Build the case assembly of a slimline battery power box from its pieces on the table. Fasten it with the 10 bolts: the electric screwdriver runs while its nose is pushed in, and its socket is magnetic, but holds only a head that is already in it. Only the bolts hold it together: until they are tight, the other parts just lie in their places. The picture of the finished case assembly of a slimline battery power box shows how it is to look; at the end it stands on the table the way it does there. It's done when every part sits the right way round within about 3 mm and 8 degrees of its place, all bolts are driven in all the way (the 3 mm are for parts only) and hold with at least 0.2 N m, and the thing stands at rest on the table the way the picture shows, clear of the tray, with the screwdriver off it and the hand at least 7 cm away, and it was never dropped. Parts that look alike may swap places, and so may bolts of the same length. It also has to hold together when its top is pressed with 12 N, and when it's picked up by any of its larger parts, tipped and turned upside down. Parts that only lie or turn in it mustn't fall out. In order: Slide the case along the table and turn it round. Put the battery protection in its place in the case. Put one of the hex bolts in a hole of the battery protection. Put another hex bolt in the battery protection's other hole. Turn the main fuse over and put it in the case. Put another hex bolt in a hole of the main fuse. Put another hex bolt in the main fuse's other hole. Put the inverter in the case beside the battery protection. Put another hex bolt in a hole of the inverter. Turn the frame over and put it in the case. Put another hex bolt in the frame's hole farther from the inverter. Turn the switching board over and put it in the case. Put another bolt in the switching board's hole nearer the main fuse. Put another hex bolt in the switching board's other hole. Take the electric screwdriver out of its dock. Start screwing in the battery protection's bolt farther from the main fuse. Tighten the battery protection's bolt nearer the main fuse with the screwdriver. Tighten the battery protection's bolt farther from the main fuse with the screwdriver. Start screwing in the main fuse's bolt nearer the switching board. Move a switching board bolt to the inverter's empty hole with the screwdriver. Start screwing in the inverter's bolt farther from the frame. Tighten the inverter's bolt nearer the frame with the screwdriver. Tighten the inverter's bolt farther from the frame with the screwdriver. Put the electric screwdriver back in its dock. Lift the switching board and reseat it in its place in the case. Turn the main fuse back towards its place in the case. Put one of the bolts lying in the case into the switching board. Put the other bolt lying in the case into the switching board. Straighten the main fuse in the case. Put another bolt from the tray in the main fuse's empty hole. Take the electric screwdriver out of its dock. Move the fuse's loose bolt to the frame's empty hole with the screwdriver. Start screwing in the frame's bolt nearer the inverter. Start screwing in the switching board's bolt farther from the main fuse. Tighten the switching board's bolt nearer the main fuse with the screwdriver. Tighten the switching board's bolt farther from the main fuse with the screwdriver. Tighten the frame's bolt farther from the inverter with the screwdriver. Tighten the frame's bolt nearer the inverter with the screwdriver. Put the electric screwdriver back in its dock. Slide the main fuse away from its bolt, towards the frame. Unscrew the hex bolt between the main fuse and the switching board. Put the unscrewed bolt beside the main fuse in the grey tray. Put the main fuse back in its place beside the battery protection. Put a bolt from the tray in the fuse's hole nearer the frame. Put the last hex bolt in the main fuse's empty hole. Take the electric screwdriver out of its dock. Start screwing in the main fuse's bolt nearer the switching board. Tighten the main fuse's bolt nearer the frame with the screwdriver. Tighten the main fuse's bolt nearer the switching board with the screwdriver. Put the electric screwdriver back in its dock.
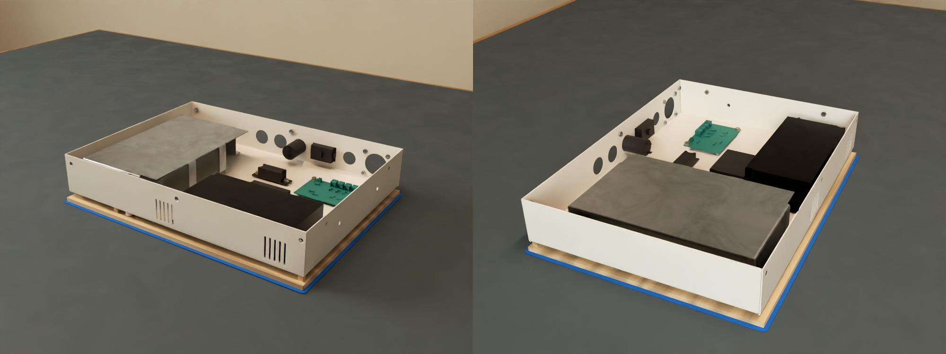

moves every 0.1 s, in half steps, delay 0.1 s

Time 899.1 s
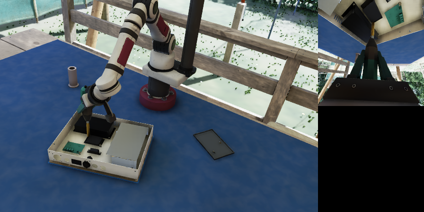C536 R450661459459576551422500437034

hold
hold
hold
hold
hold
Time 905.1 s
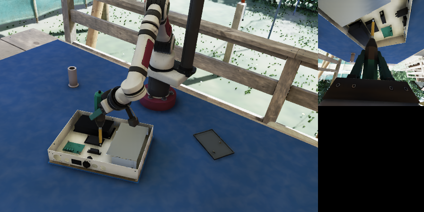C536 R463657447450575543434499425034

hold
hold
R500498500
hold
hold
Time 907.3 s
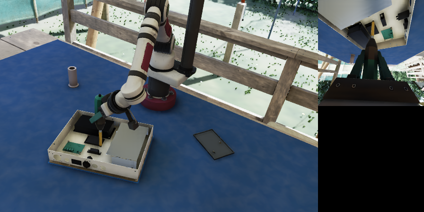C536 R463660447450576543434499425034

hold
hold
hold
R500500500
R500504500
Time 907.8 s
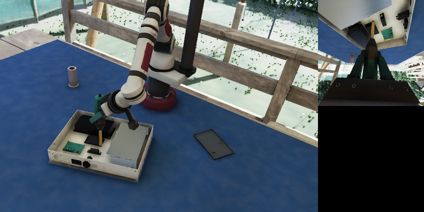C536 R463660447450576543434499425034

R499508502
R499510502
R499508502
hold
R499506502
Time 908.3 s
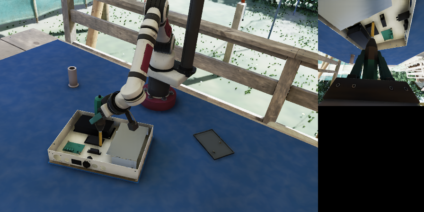C536 R463661447450576543434499425034

hold
R500506500
hold
R499506502
R499506502
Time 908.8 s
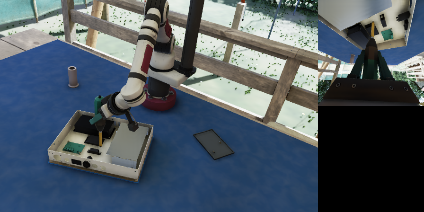C536 R463662447450575543434499425034

hold
hold
hold
hold
hold
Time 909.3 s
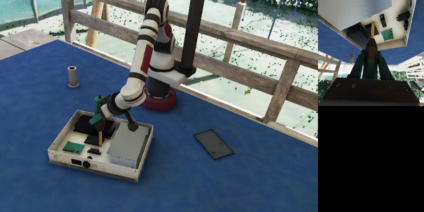C536 R463662447450576543434499425034

R499506502
hold
hold
hold
hold
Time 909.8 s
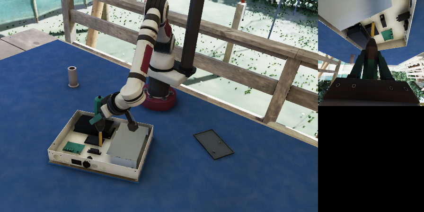C536 R463662447451576543434499425034

hold
hold
hold
R499506502
hold
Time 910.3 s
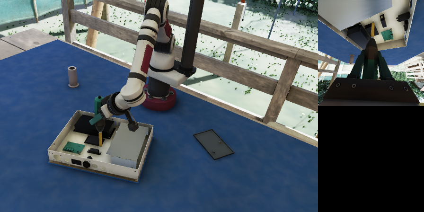C536 R463662447450576542435499424034

hold
hold
hold
hold
R502506501
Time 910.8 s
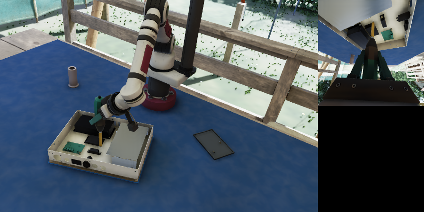C536 R463662447451576543434499425034

hold
hold
R499508502
hold
hold
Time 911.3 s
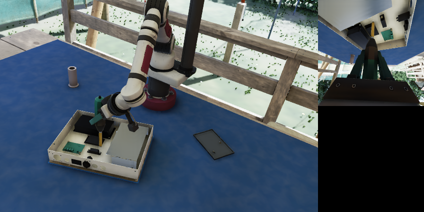C536 R463662447450575543434499425034

hold
hold
hold
hold
hold
R499506502
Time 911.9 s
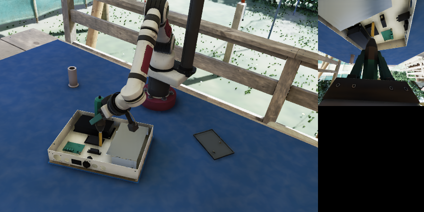C536 R463662447450575543434499425034

R499492502
R497476500
R494470505500502500500
R489466509500504500500
R475474521500510500500
R461486536503516500500
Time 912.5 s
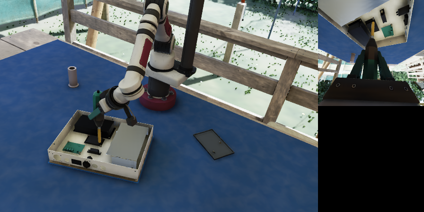C536 R461657448451576543433499426034

R455494541502518501500
R458500541500516500500
R470508530500512500500
R483518517502508501500
R493518507
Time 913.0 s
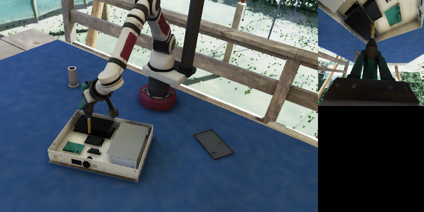C536 R451656458459576550423500436034

R499512502
hold
R500500500
hold
hold
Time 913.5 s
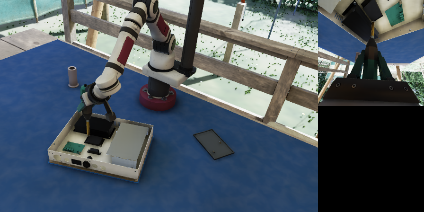C536 R450659459459576551422500437034

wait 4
R501500498
R502502497
R502504497
R501506498
R500508500
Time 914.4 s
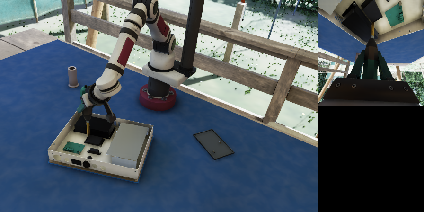C536 R450660459459575551422500437034

R500512500
R499512502
R498510503
R499512502
hold
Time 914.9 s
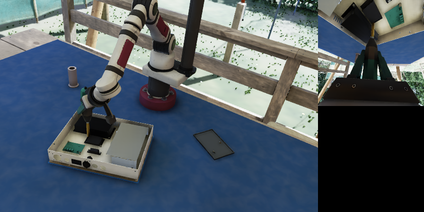C536 R450661458459576551422500437034

hold
hold
hold
hold
hold
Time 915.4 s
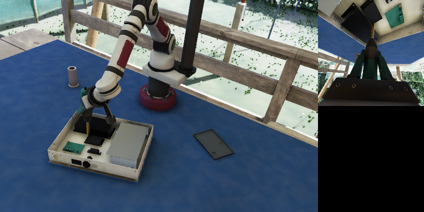C536 R450662458459575551422500437034

hold
hold
R500506503
hold
hold
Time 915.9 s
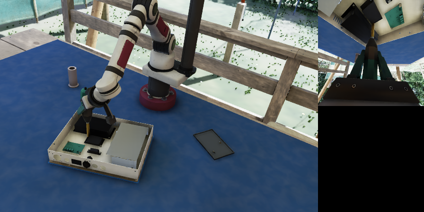C536 R450662458459576551422500437034

R499508502
hold
R500508500
hold
hold
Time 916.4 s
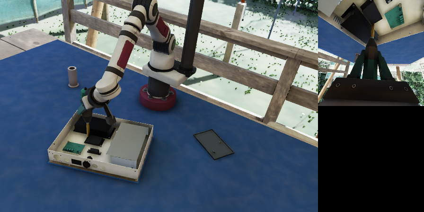C536 R450662458459575551422500437034

hold
hold
hold
hold
hold
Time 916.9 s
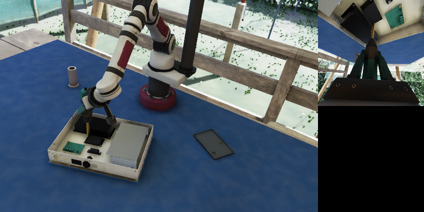C536 R450662458458575551423500436034

hold
hold
hold
hold
hold
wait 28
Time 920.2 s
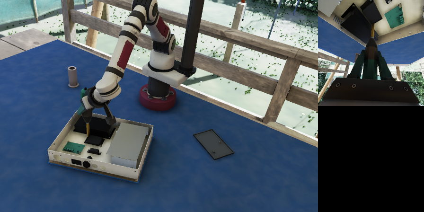C536 R450662458459575551422500437034

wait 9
R499496502
R499480502
R500470497498498499500
R501466491500496500500
R502470480500490500500
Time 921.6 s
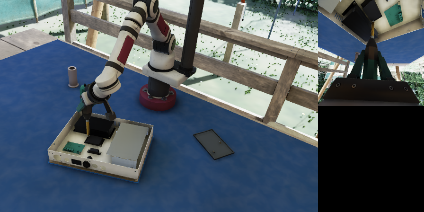C536 R450658458459576550423500436034

R503478465500482500500
R505482449500474500500
R506484440500470500500
R508486441499470502500
R509488447497474500500
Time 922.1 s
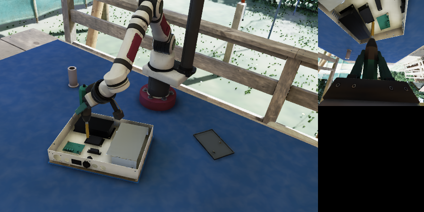C536 R451652446449576541438500422034

R508498461500480500500
R505512476500488500500
R501514488
R500508497
R500504500500498500500
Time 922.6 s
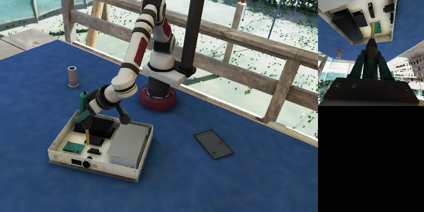C536 R453654439444576534448500415034

R500500500
hold
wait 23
R500500500
R502510501
R502518501500502500500
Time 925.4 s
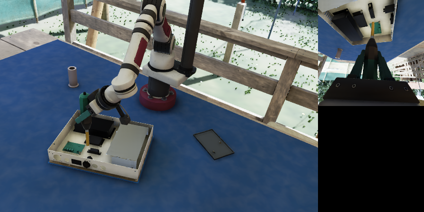C536 R452654439444576534449500414034

R502520501
R500516500
R503510500
R503504500
hold
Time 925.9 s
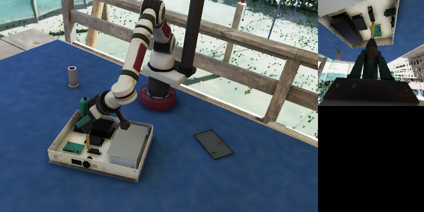C536 R453659439444576534448500415034

hold
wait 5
R501500498
hold
R503502500
R502506501
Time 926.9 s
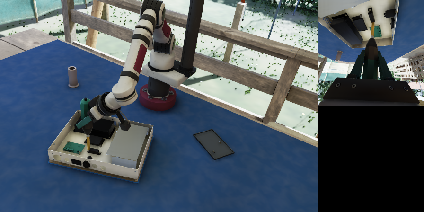C536 R453660439444576534448500415034

R499510502
R499508502
hold
R502502501
R502500501500500500500
hold
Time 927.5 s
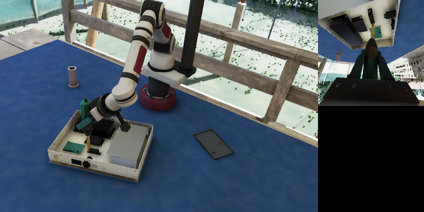C536 R453661439444576534448500415034

R500500500
hold
hold
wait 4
R500504500
R500508500
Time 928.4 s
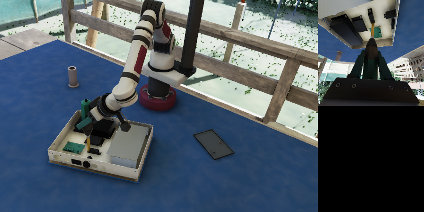C536 R453661439444576534448499415034

R500510500
R500508500
R500508500
hold
hold
